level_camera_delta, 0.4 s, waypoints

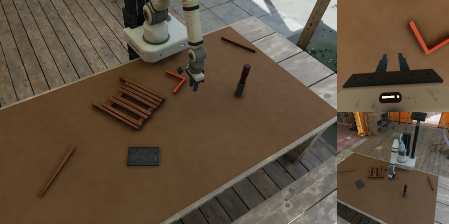R 140 1009 976, -1 100 0, -44 0 90, 31. Base. Camera 1849, 0 78 62, 100 -1 0

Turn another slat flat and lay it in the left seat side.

R598494569500450500500
